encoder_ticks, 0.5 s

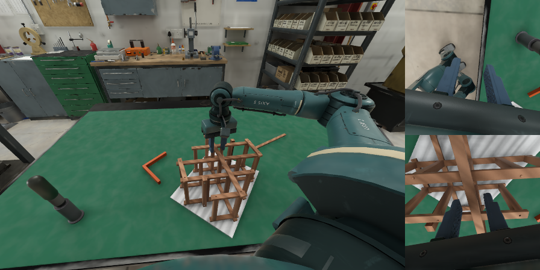R joints 82 70 -82 113 -92 91 -122, 408 -328 184, 0 0 -100, 28 96 0, 34. L joints 133 61 -126 114 -71 85 96, 401 289 273, 0 0 -100, 76 -64 0, 37. Torso joints 385. Base. Head -35 38. Camera 100 -49 566, 65 -45 -61, -57 -82 0
2984,2849,1111,3330,996,3085,665,34,3559,2740,611,3349,1238,3010,3141,37,385,0,0,2048,1655,2480

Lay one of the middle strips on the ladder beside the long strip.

3022,2846,1143,3327,1033,3142,666,34,3559,2740,611,3349,1238,3010,3141,37,385,0,0,2048,1655,2480
